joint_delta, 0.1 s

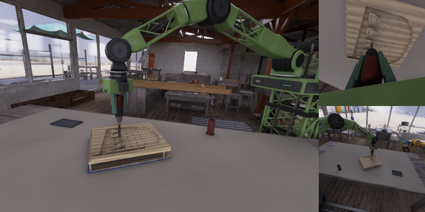R joints -10 71 51 1 58 66, 1123 201 172, 0 1 -100, -83 -56 0, 32. Torso joints 816. Base. Camera 1117 842 379, -24 -93 -26, -97 24 5

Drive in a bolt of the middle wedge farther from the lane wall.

R510501493500506490468 B500500500
